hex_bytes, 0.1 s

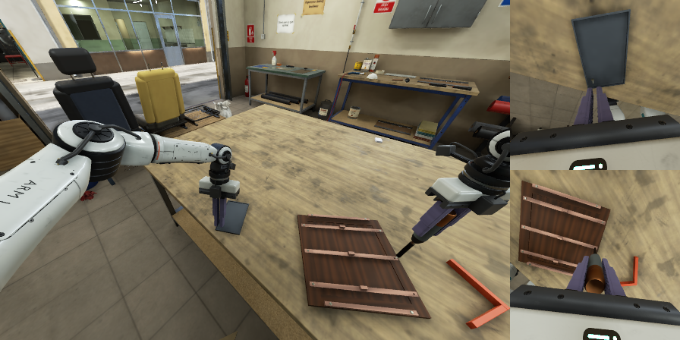R 452 402 252, 0 100 0, 100 0 5, 30. L -130 539 368, -7 94 -33, 98 0 -21, 9. Base. Camera 1340, 0 62 78, 100 0 0

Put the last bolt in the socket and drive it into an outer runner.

80480181A800800800FF5800800800800800800ECB800800800
